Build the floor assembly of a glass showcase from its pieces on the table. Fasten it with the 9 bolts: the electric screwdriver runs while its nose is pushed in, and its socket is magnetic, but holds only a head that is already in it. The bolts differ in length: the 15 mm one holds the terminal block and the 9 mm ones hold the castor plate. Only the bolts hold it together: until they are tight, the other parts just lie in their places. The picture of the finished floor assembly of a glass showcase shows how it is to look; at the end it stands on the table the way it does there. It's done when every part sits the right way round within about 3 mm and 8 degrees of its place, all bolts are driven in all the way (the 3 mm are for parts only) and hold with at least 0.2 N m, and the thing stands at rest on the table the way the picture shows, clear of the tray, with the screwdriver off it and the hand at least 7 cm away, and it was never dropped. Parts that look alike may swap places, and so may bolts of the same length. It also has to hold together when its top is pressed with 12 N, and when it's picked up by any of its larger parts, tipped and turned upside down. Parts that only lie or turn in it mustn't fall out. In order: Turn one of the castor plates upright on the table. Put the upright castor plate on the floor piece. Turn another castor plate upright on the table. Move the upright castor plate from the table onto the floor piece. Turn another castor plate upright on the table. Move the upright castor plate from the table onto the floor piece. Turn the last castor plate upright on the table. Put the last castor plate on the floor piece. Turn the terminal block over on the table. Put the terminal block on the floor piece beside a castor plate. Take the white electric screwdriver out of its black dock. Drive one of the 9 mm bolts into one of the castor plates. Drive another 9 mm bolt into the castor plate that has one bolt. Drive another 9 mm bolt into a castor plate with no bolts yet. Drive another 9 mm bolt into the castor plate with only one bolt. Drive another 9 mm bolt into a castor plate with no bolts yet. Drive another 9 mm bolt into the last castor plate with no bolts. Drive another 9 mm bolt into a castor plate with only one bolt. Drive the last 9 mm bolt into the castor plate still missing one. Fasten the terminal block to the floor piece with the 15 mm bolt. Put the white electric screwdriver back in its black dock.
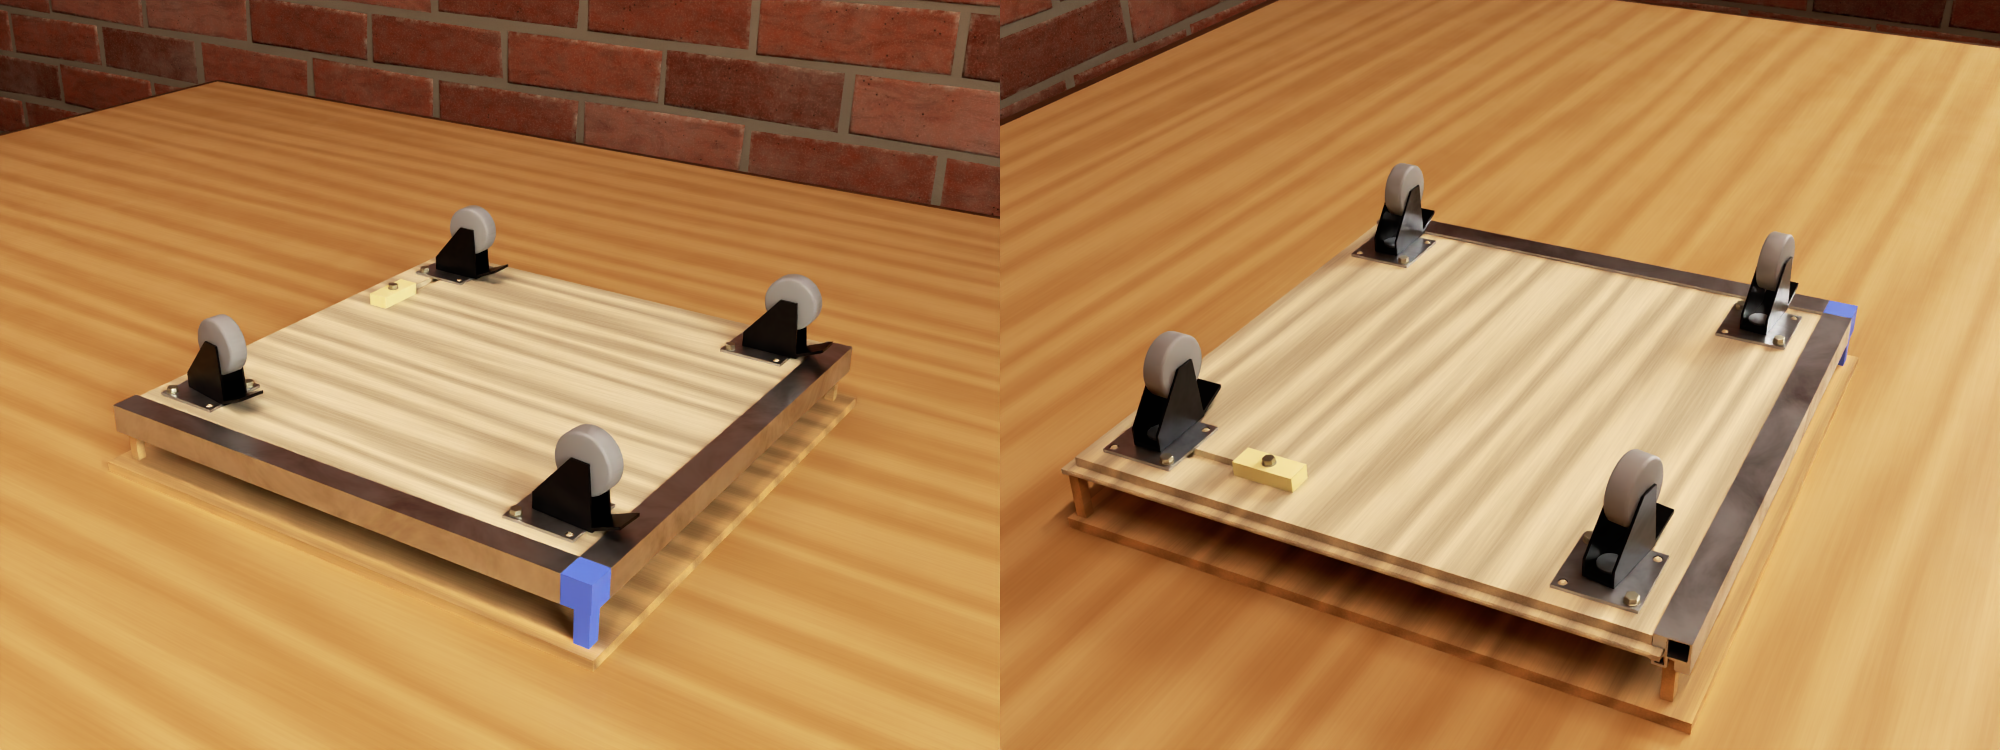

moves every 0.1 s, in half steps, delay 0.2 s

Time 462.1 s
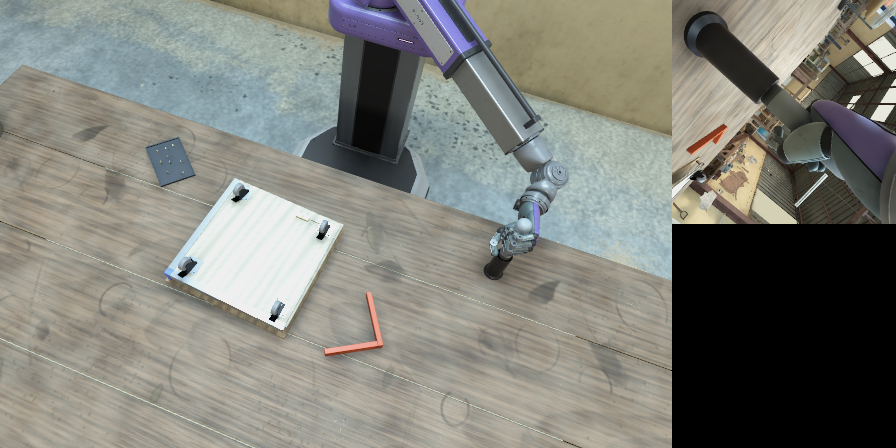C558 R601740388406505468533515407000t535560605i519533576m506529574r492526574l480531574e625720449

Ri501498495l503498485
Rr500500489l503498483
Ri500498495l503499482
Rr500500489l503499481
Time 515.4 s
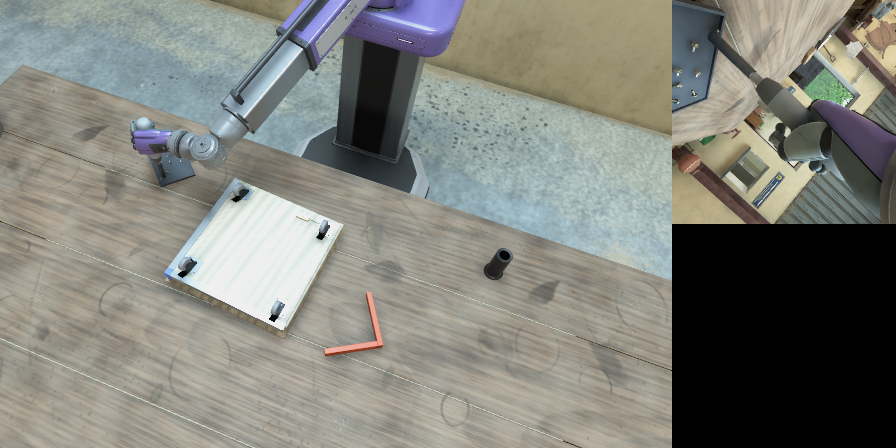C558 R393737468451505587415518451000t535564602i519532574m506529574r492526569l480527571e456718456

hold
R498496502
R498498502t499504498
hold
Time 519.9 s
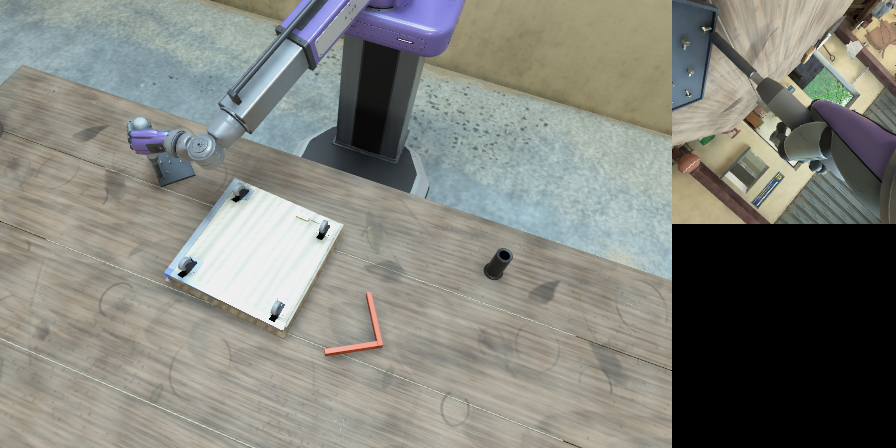C558 R392737468451505587415518451000t534565602i519533574m506529574r492526569l481527571e455718456

R517500511t499503499
R511500507
Rr498503484
Rl502499477
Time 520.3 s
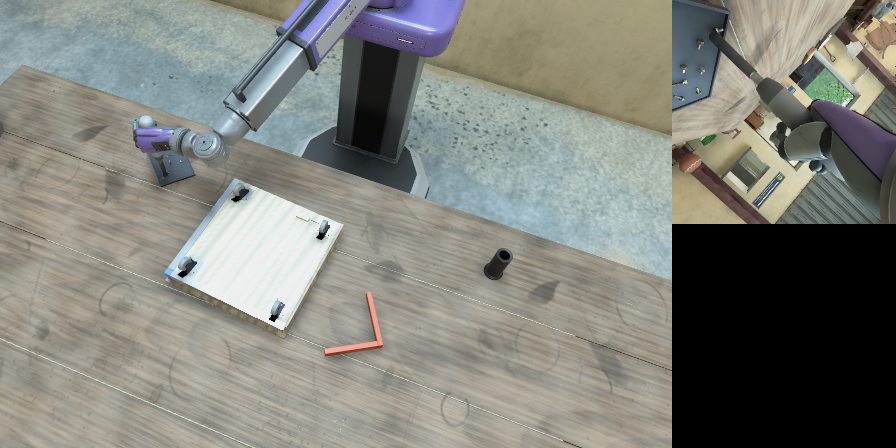C558 R395738470451505587415518451000t535565602i519533574m506529574r492526569l481527571e458718458

hold
Rt498504497
hold
Rr499503483
hold
hold
Rr500503484
hold
hold
hold
hold
hold
Rt499504498
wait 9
Rr499503483
Rt498503497
hold
hold
hold
Rt499503499
hold
hold
hold
hold
hold
hold
hold
hold
R498502500
R496506498
R494504496
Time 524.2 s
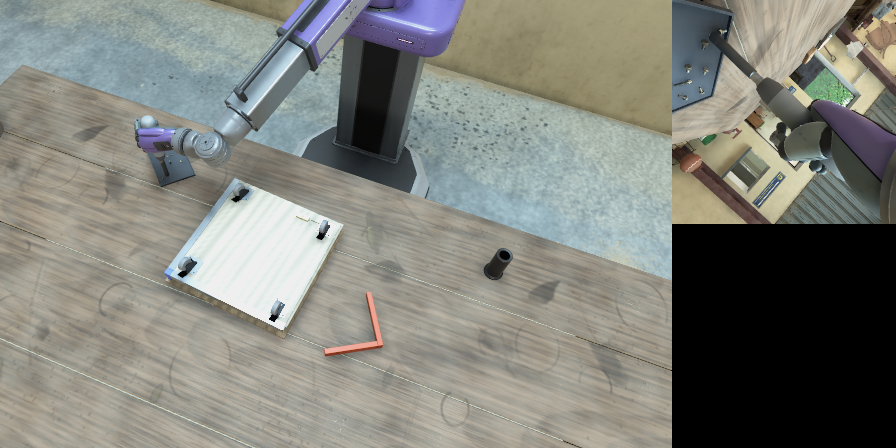C558 R395738470451505587415518451000t534565602i519533574m506529574r492526569l480527571e458718458

R494500498
R496496500
R498496500t499503498
R498494500
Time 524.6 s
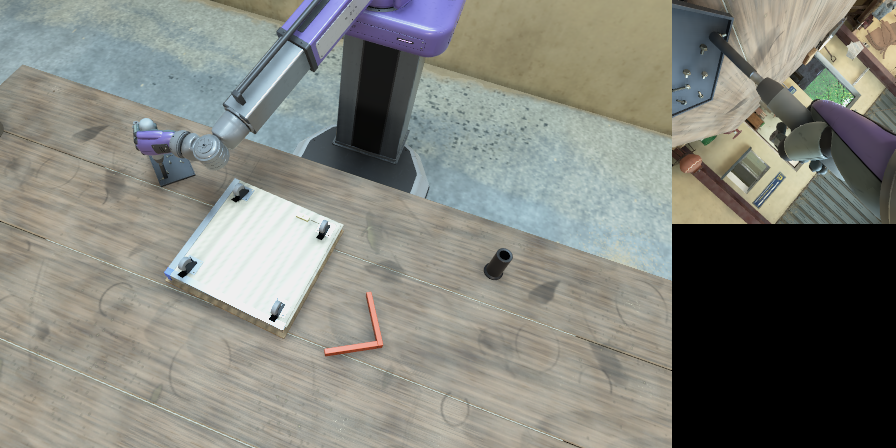C558 R394739469451505587415518451000t534565602i519533574m506529574r492526569l480527571e457719457

R496492500
R496492500t500504498r498503484
R496492500
R496492500
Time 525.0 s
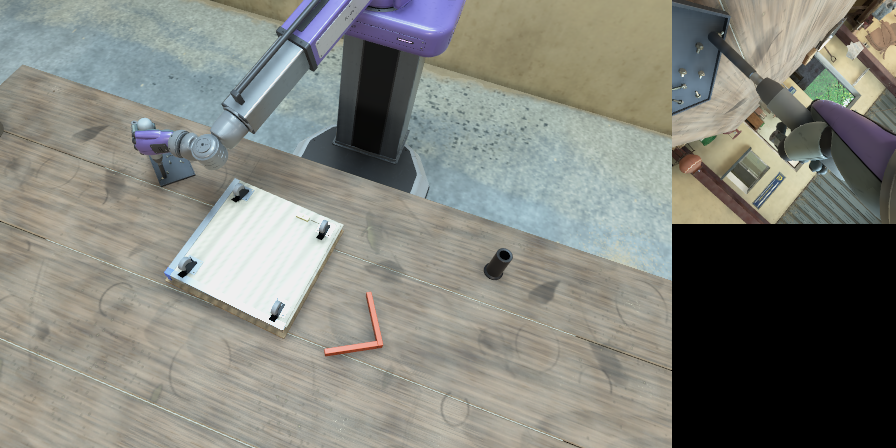C558 R393738469451505587415519451000t535565602i519533574m506529574r492526569l480527571e456718457

R496494498
R498494498t499503498r499503484
R498494500
R498496500
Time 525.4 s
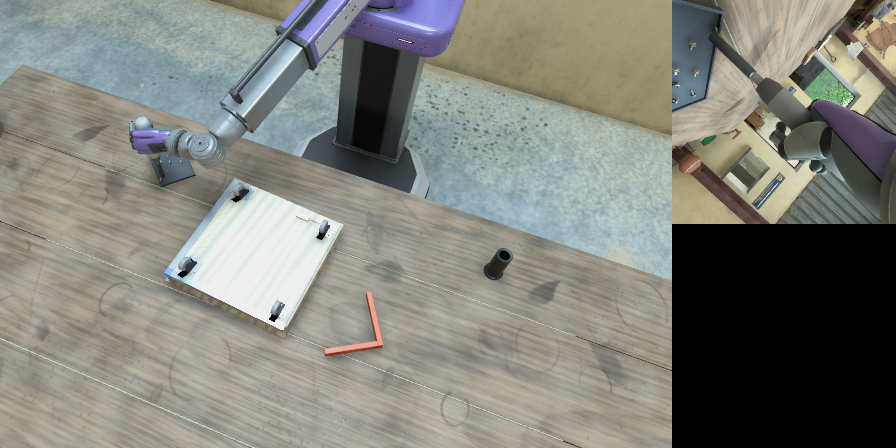C558 R393737468451505587415519451000t535566602i519533574m506529574r491526569l480527571e455717456

R498496498r500503484
R498496498
hold
hold
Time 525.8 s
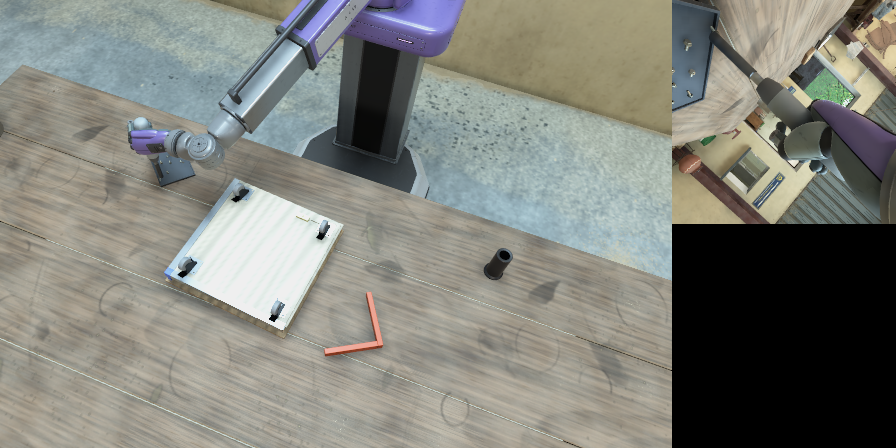C558 R392737467451505587415518451000t535566602i519533574m506529574r492526569l480527571e455717456

hold
hold
hold
hold
Rt498503498
hold
hold
hold
Rt499502499
hold
Rr499503483
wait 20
Rt500502499r498503484
hold
hold
hold
Rr499503484
R500496502
R500494500t499502498
R502490500
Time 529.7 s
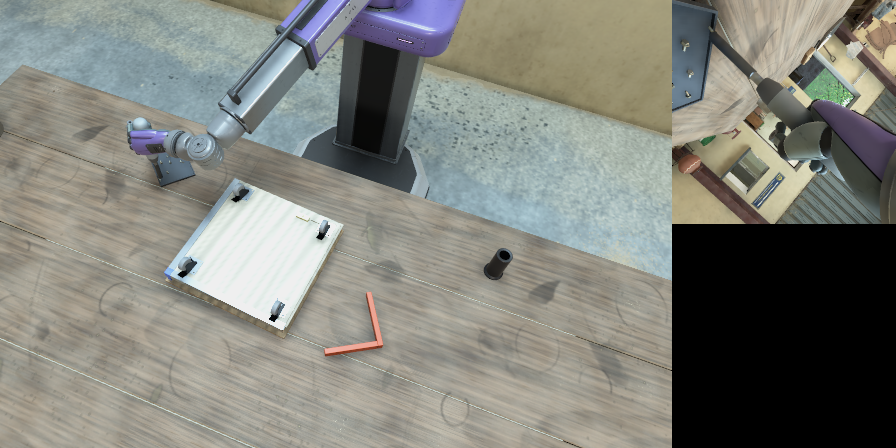C558 R392737467451505587415518451000t536565602i519533574m506529574r491526569l480527571e454717456

R502488502r500503483
R498490502
R494492499
R494494499
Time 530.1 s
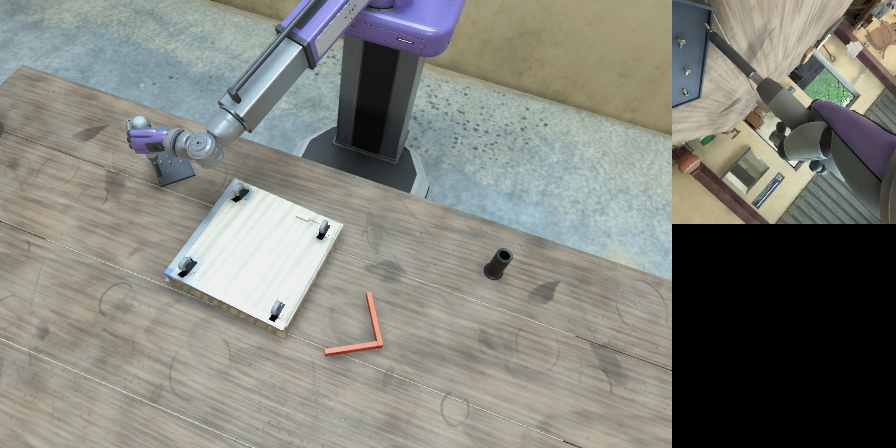C558 R392735467451505587415518451000t535565601i519532574m506529574r492526569l480527571e454716456

Rt499502499
hold
Rt499502500
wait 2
Rt499503499
hold
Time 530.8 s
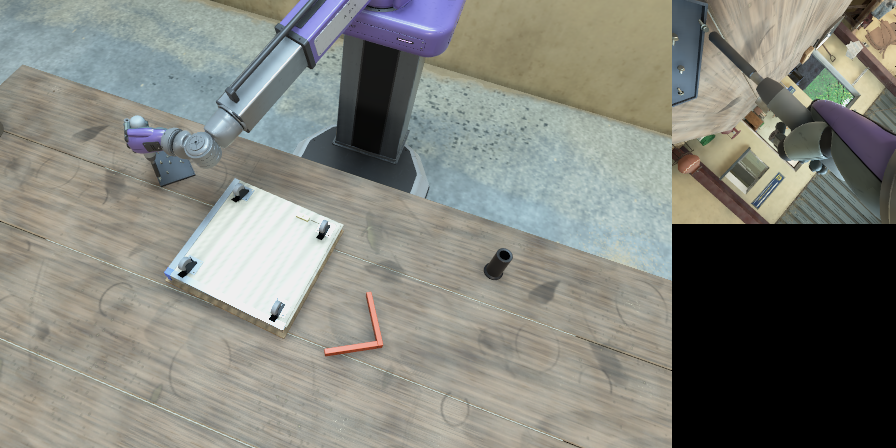C558 R391735467451505587415518451000t535565601i519532574m506529574r491526569l480527571e454715455

hold
hold
Rt498503498r499503484
hold
Rt498504497
hold
hold
Rt499503498
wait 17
Rt499502498
Rr498503483
hold
hold
R502498500
R504502502r499503483
R504506502t499502499
R502506502
R500504502t500502500r500503483
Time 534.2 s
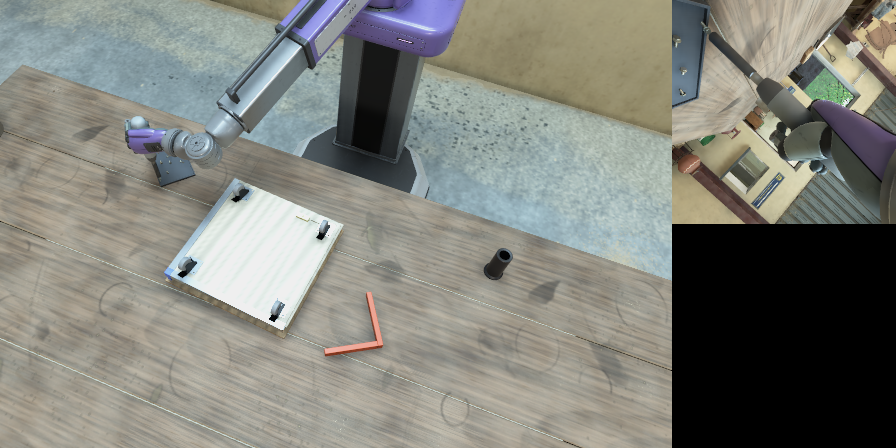C558 R391736467451505587415518451000t535565601i519532574m506529574r491526569l480527571e454716455

hold
R500498502l503499477
hold
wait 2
Rt499503498l502499477
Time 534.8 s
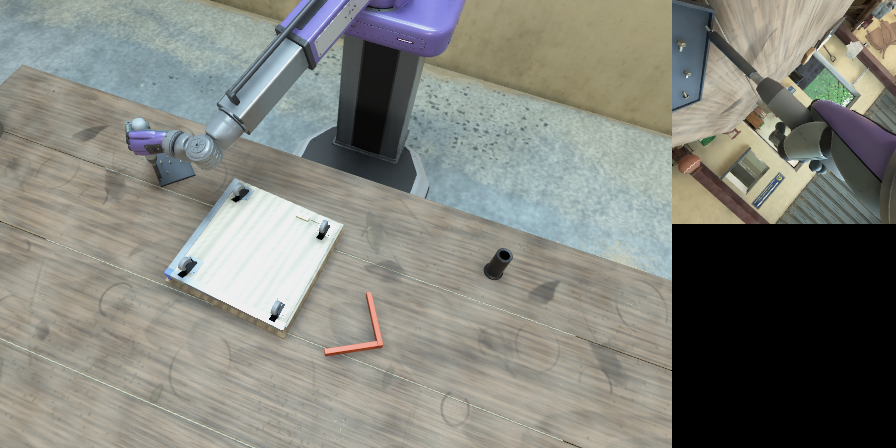C558 R391737467451505587415518451000t536565602i519532574m506529574r492526569l481527571e454717455

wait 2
R502498502
hold
R502500502
Rr499503484
Rt498503498
hold
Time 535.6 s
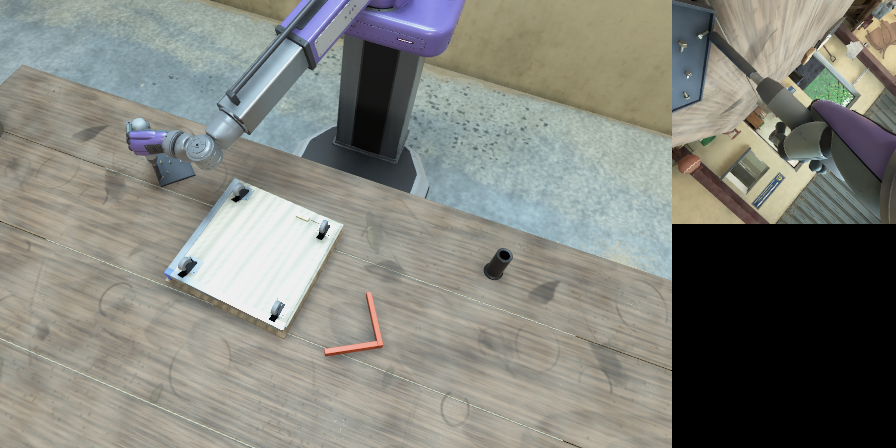C558 R391738467451505587415518451000t536565602i519532574m506529574r492526569l481527571e454718455

hold
Rt499503498
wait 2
R500494502l502499477
R500490502
R500486502
R502486502498500502500
R504488502
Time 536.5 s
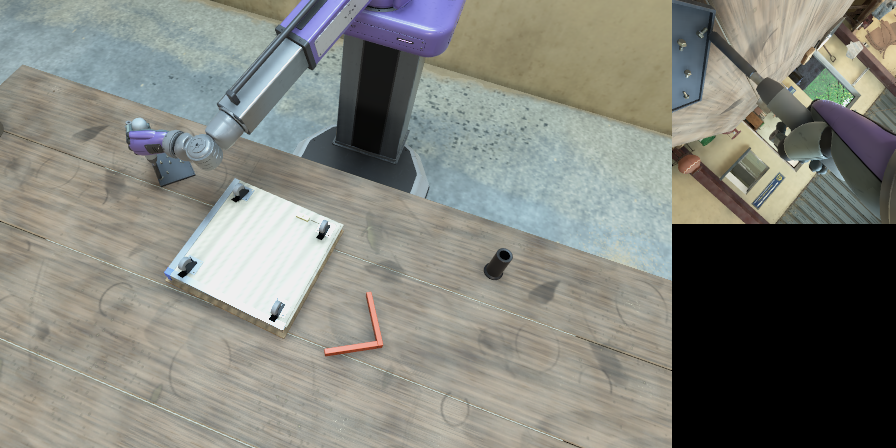C558 R391737467451505587415518451000t535565601i519532574m506529574r492526569l480527571e454716455

hold
hold
hold
Rt499503499
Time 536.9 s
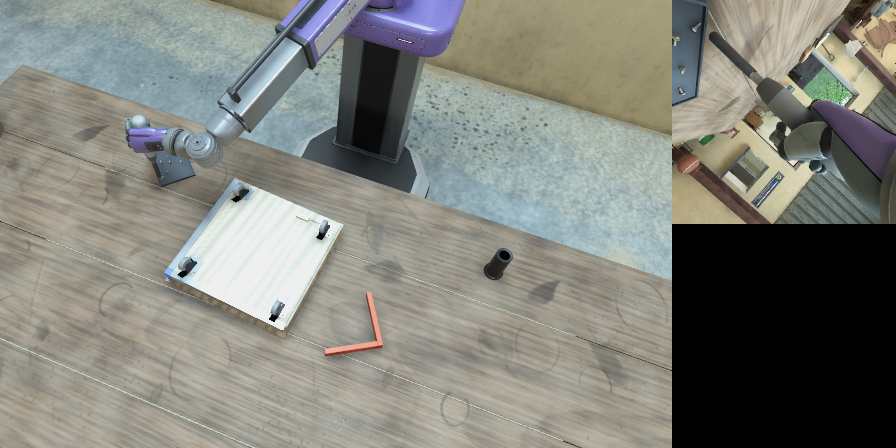C558 R391735467451505587414517451000t535565602i519532574m506529574r491526569l480527571e454716456

Rr498503483
hold
hold
Rt499503498
Rr499503483l502499477
hold
hold
Rr500503483
Rt499503498
hold
hold
hold
hold
hold
hold
hold
hold
Rt499502498
hold
hold
Rr499503484
hold
Rt499502499
hold
hold
hold
Rt499502500
hold
hold
hold
hold
Rt499503498
hold
Rl503499477
hold
hold
Rl502499477
hold
Rr499503483
hold
hold
hold
Rt499503498
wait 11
Rl502499477
hold
hold
hold
hold
hold
hold
hold
hold
hold
R500498500500498500500
R500498498500492500500
R500498496500484498500
R500496496500474498500t499503498
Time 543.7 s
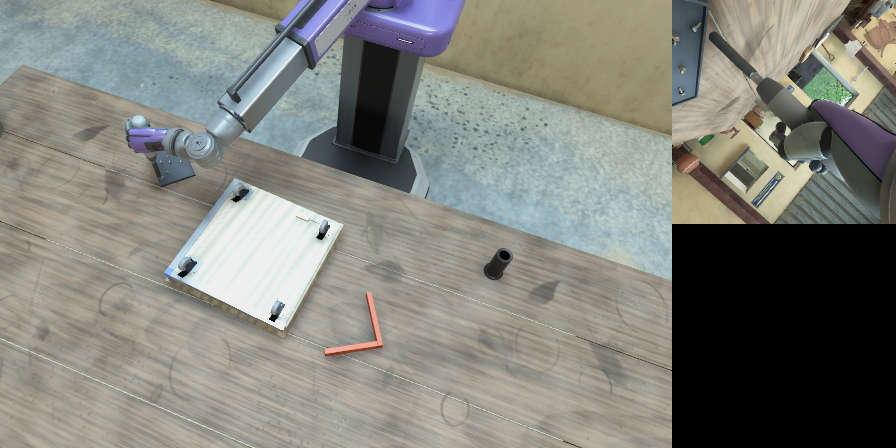C558 R391735467450504587415517450000t535565602i519532574m506529574r492526569l480527571e455716456

R498496496498474498500
R498498496498478498500
R500500498500486500500
hold
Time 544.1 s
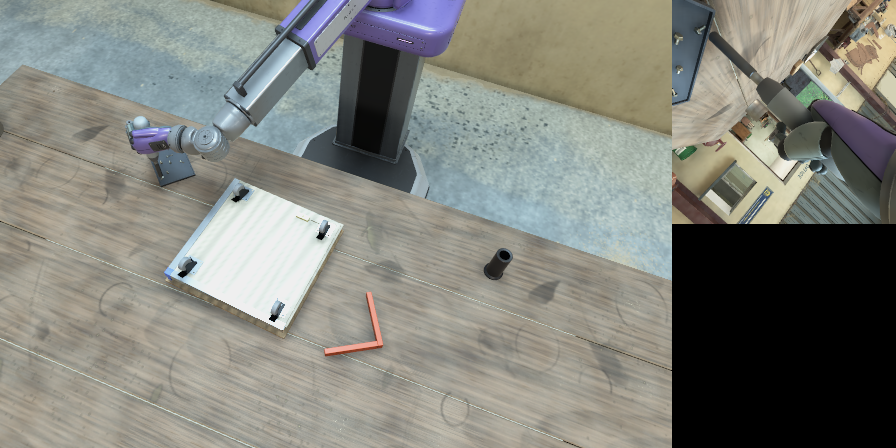C558 R390735465437505577425518437000t535565602i519532574m506529574r492526569l480527571e458715463

hold
R500496502498500498500
hold
hold
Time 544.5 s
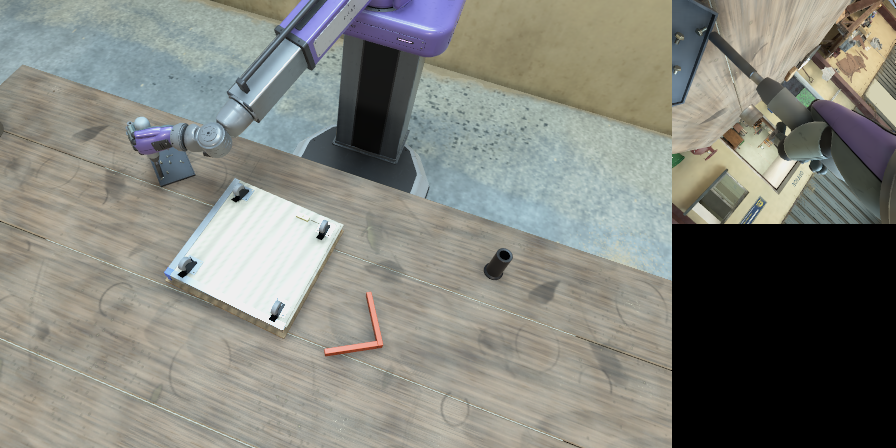C558 R390735465433504574427519434000t535565602i519532574m506529574r492526569l480527571e459716464

R502498500
hold
hold
hold
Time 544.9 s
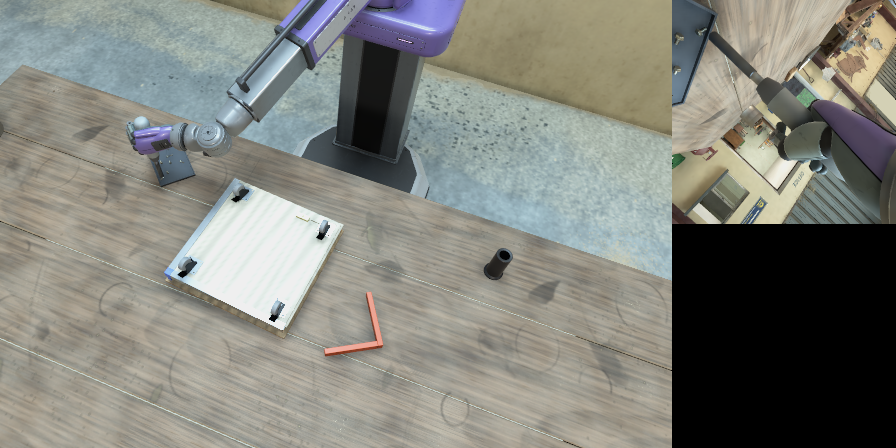C558 R390735465433504574427519434000t535565602i519532574m506529574r492526569l480527571e459716464

hold
hold
hold
hold
hold
Rt499503499
hold
hold
hold
hold
hold
hold
hold
Rt498503498
hold
hold
hold
Rt499503498
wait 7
Rt499502499
hold
hold
R500498504
R497502510498500500500
R496506518
R497508514
R497508508
R500508504498500500500
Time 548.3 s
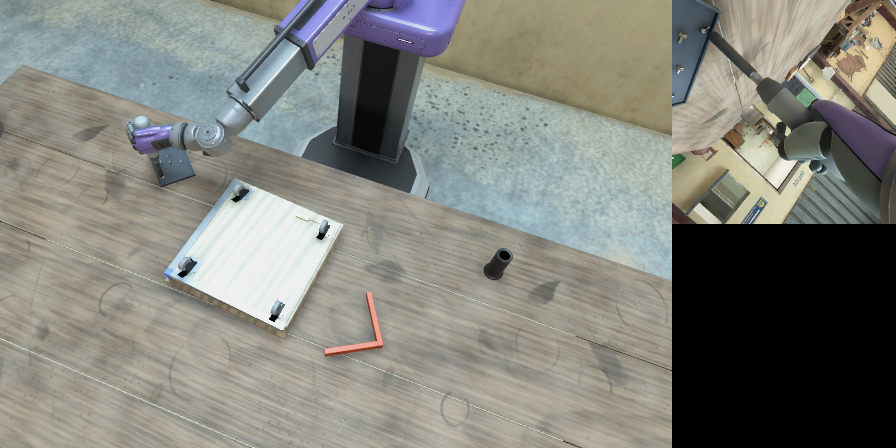C558 R390737467433504574427518434000t535565602i519532574m506529574r492526569l480527571e458717466

R500506502
R500502502
R500502502
R503500506498512498500
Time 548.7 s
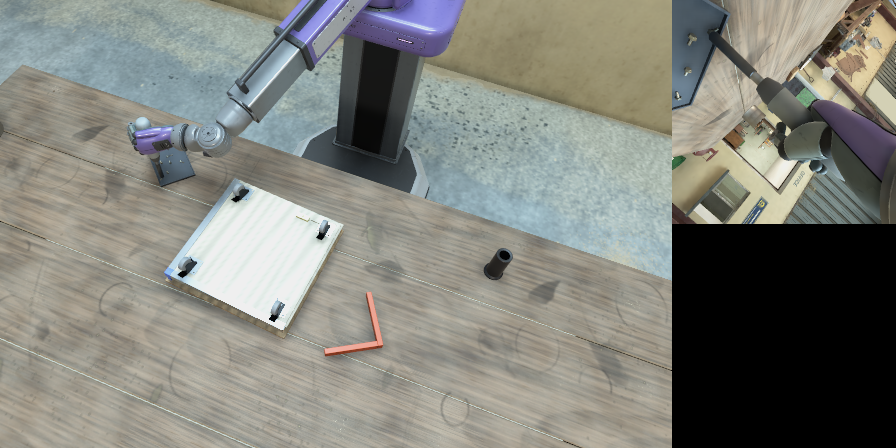C558 R389739467433504574427518434000t535565602i519532574m506529574r492526569l480527571e458719466

R509500509498524498500
R511500509500532500500
R513498507500534500500
R515500507500534500500
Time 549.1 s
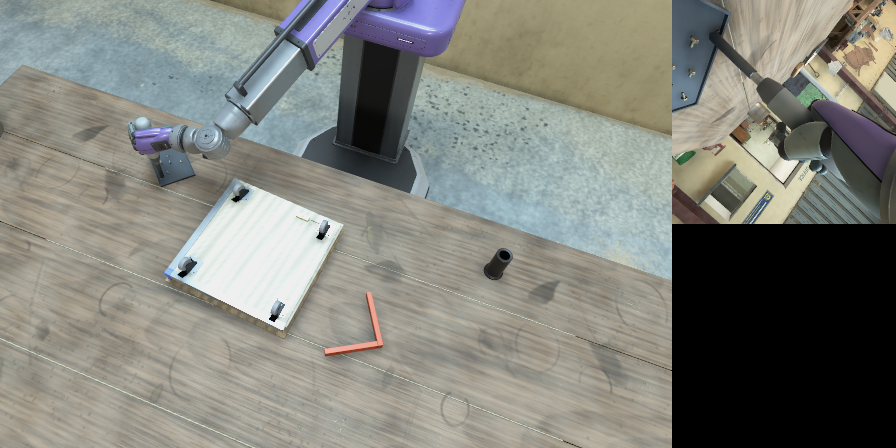C558 R391739469442505581420518442000t535565602i519532574m506529574r492526569l480527571e456719461

R517500507500534500500
R517500507500536500500
R516498505500536500500
R514498503500534500500
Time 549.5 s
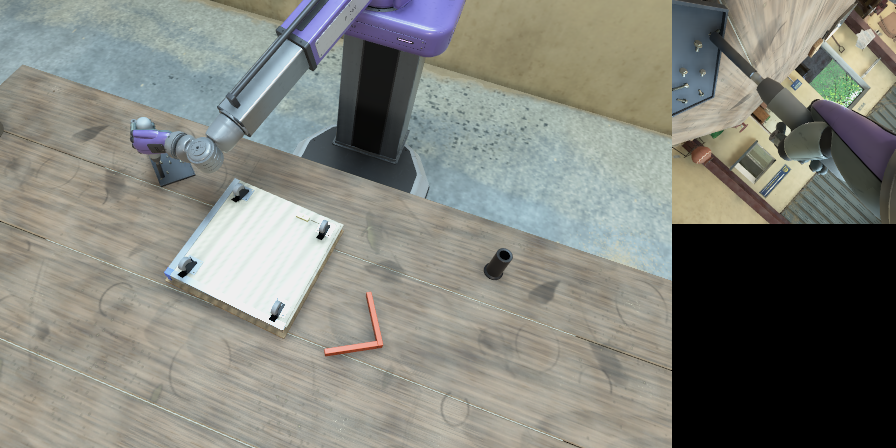C558 R395739471464506593409518464000t535565602i519532574m506529574r492526569l480527571e452719451

R514498503500534500500
R514498503500534500500
R514498503500532498500t499502498r500503484
R506498501500522498500
